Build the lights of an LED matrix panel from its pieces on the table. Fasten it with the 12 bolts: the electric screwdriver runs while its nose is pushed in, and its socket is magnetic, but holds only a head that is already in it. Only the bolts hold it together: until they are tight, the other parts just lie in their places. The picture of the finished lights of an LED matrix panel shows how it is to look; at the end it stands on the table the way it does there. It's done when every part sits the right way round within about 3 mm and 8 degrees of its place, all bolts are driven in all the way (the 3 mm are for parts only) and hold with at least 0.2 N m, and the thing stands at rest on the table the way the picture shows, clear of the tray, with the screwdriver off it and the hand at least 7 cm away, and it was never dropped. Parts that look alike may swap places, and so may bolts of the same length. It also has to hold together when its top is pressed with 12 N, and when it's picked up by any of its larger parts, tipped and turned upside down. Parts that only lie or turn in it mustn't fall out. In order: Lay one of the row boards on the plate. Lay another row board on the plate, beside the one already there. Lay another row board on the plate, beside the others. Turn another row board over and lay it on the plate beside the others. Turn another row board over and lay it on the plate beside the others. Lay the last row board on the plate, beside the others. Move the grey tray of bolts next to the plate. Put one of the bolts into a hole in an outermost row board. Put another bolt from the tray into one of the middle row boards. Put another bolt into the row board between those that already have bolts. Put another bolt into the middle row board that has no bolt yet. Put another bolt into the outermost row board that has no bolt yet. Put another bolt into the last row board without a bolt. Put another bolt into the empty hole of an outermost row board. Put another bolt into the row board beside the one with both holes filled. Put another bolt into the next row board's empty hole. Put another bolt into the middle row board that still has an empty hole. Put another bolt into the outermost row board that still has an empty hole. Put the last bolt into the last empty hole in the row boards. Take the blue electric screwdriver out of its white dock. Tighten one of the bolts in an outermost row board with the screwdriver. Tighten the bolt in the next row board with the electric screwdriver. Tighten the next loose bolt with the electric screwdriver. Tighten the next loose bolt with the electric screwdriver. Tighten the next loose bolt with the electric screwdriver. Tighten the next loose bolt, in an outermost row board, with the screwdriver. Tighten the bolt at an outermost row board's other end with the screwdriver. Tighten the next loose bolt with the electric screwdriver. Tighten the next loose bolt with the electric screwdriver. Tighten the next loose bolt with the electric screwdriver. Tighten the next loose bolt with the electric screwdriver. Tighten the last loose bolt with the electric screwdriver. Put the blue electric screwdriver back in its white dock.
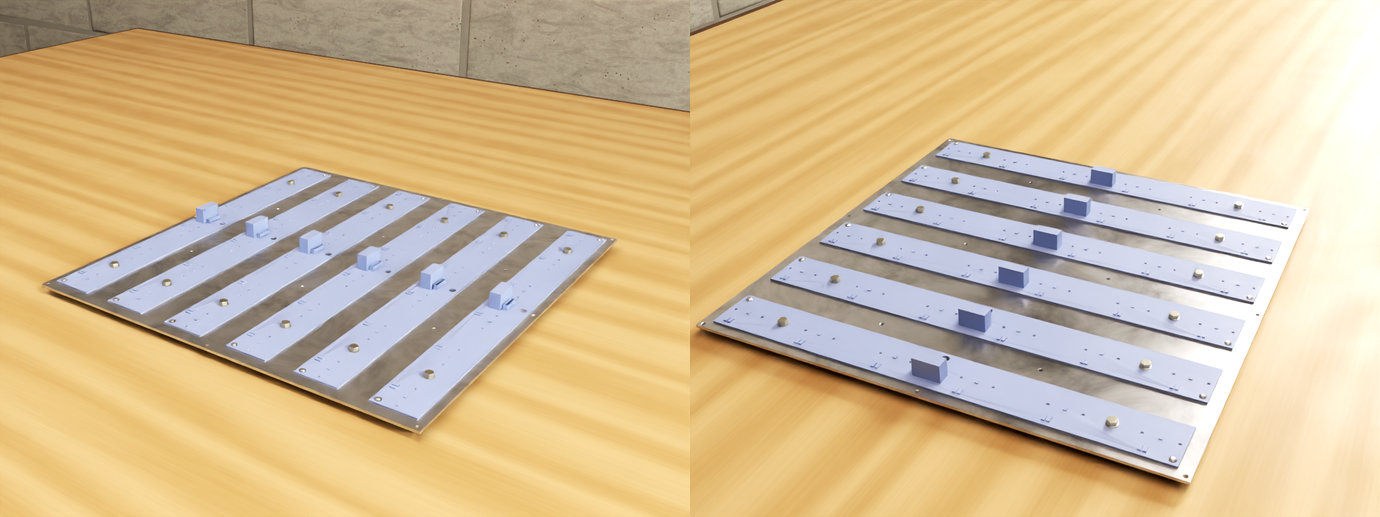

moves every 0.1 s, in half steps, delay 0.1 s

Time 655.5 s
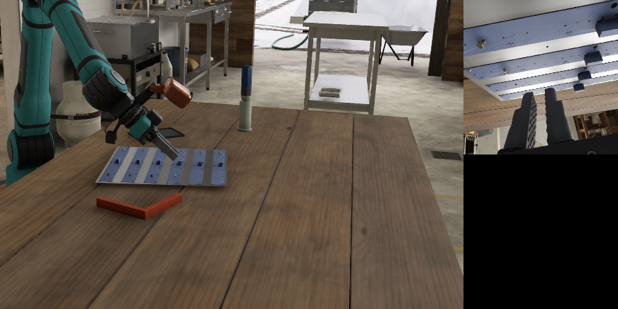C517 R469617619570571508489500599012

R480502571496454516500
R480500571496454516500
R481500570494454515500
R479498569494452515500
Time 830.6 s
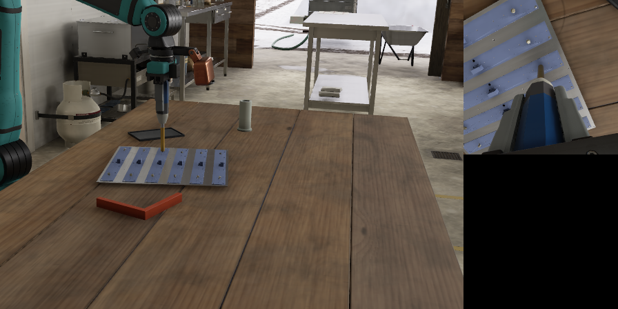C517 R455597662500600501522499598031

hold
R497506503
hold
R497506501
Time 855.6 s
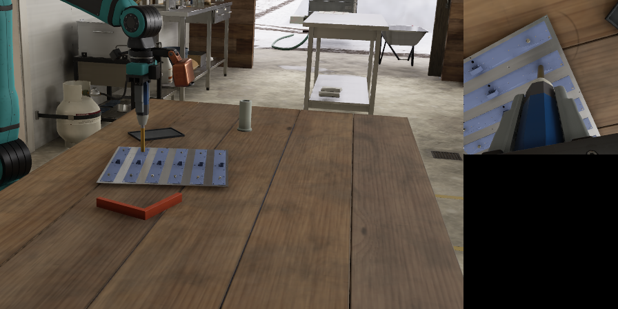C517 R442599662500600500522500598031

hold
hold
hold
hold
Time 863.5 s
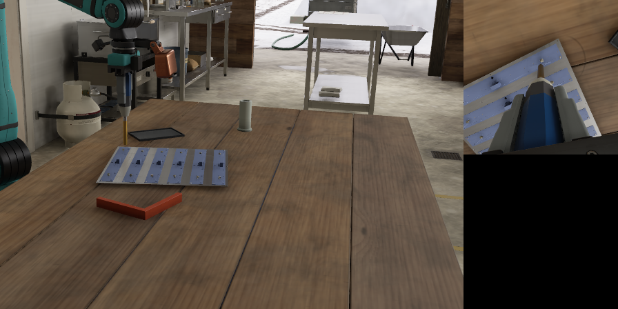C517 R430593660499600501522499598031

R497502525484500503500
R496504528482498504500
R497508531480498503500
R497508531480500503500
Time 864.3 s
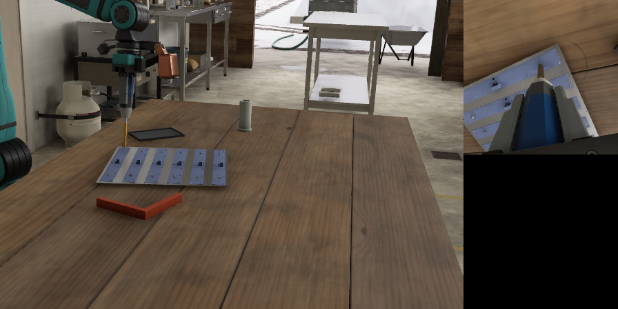C517 R430595667496599484521516596031

hold
R496502499
hold
R497500497
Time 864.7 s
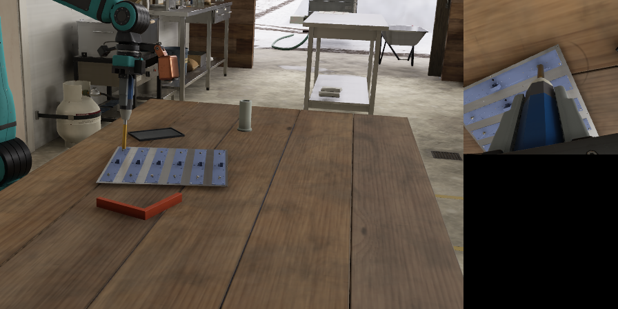C517 R430597667496598483521517596031

hold
R498500495
R498500495
hold
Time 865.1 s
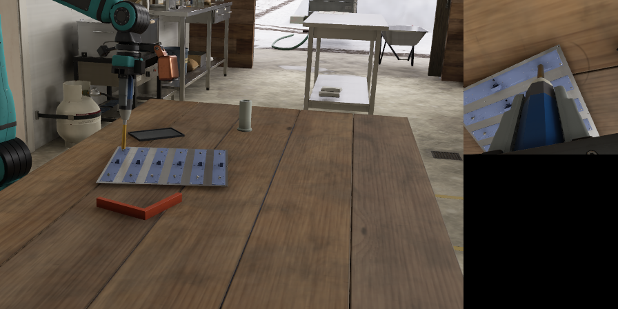C517 R430597667495599484521517596031

R497500497503500499500
R496498492508500496500
R494498487514500497500
R494498483518500496500
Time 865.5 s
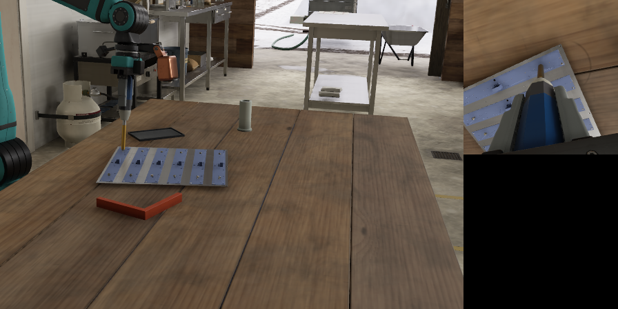C517 R429597666496599485521515596031

R494498481521500495500
R494498481521500495500
R496498483519500494500
R496500488
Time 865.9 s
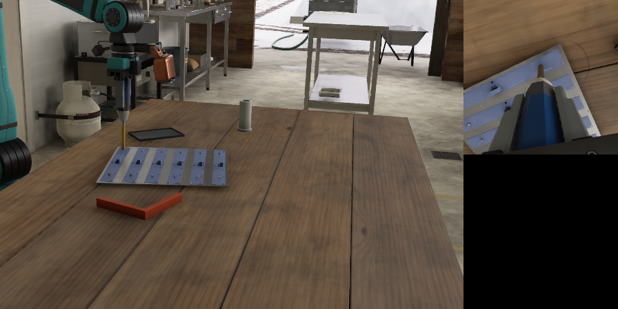C517 R429596663498600495522505597031

hold
R498500499503500499500
hold
hold
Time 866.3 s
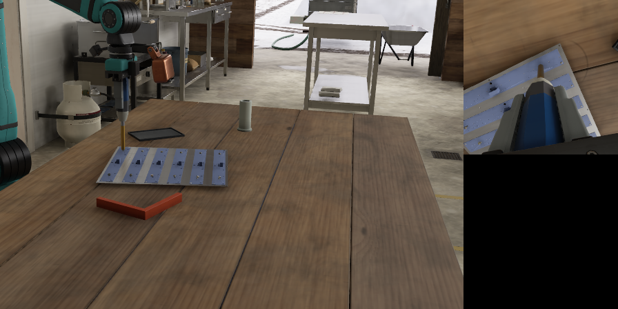C517 R428596661500600500522500598031

hold
hold
hold
hold
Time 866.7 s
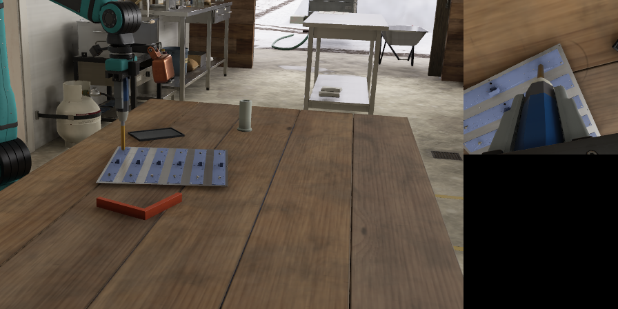C517 R428596661500600500522500598031

hold
hold
R499502502
R499504502
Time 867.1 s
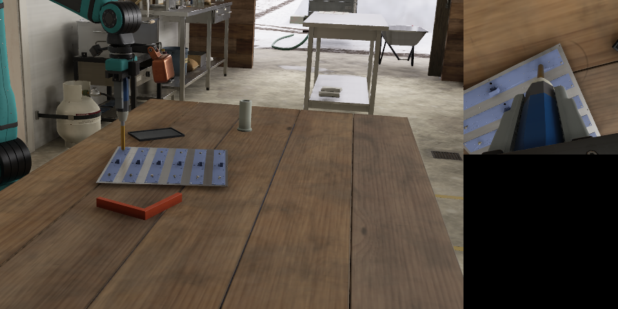C517 R428596661499600500522500598031

R499506502
R499508502
hold
hold
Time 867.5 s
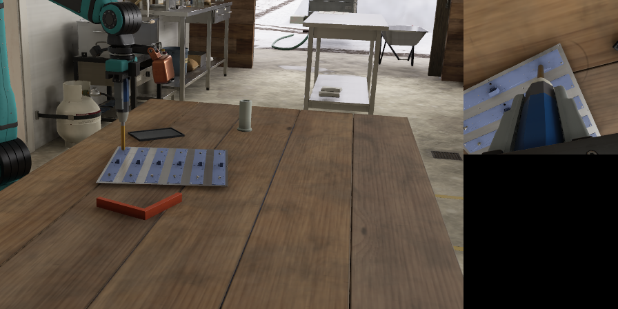C517 R429597661499600500522500598031

R499504504
hold
R501504503
hold
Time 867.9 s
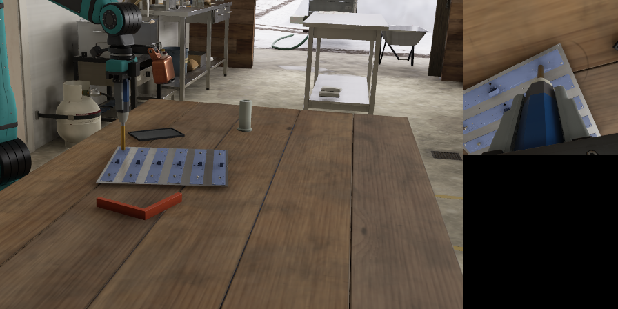C517 R429597661499600500522500598031

hold
hold
R497502501
R497500501
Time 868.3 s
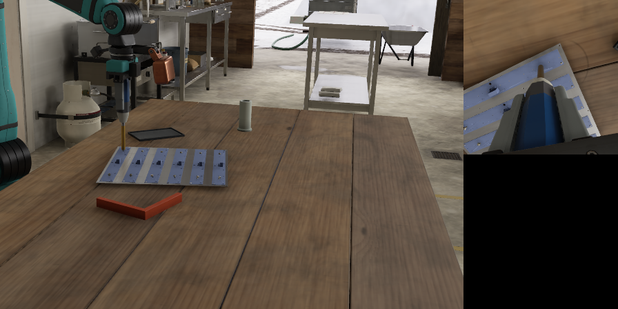C517 R429597661499600500522500598031

R497498501
R497496501
R497496501
hold
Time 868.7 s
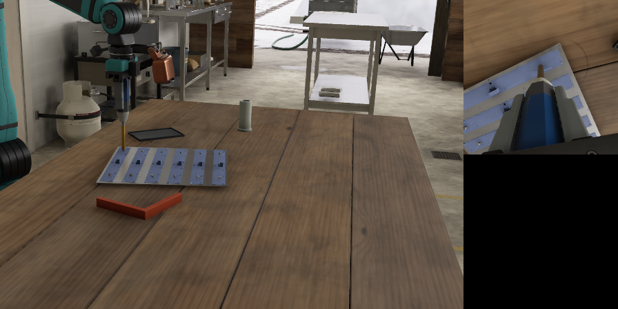C517 R429597661499600500522500598031

hold
hold
hold
hold
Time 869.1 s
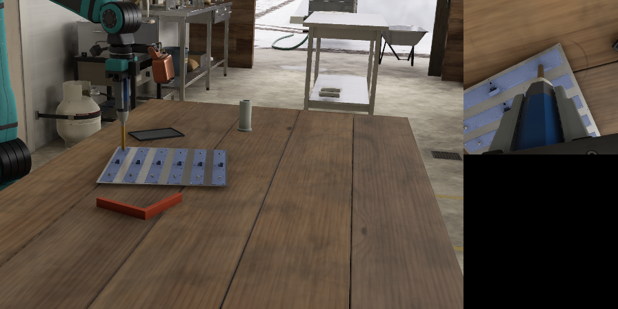C517 R429596661500600500522500598031

hold
hold
hold
hold
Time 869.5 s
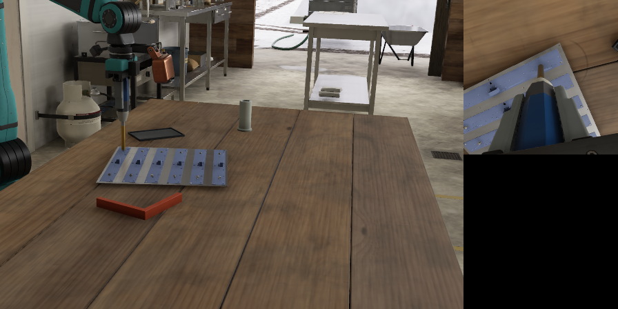C517 R429596661500600500522500598031

hold
R499500502
hold
R499502502
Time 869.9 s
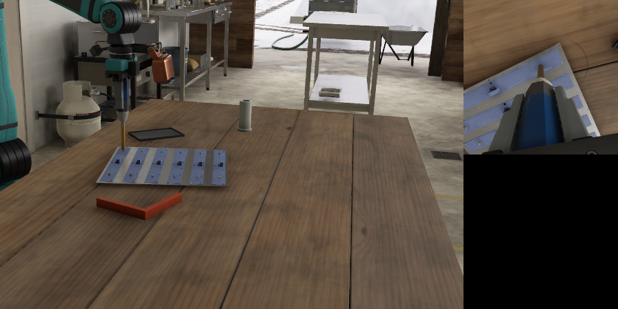C517 R429596661499600500522500598031

R497506501
R497508501
hold
R497506503
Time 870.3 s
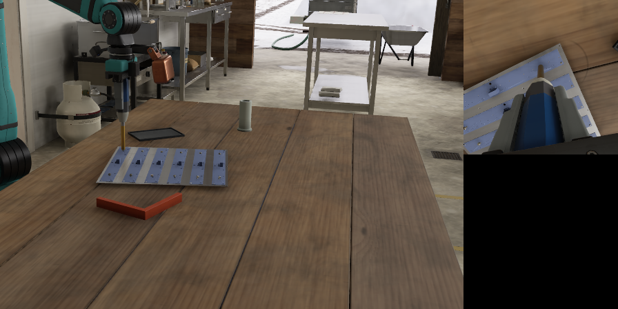C517 R428597661500600500522500598031

hold
R499504504
R501504503
hold
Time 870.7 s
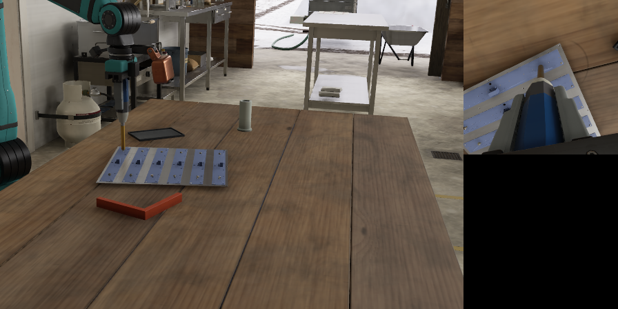C517 R428597661500600500522500598031

hold
hold
R497502501
R499498502
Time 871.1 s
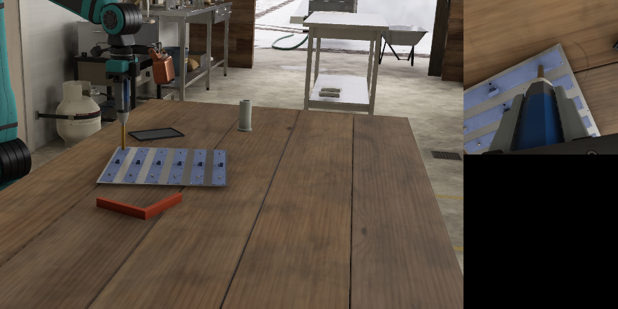C517 R429597661499600500522500598031

R499496502
R499496502
R497498501
R497498501
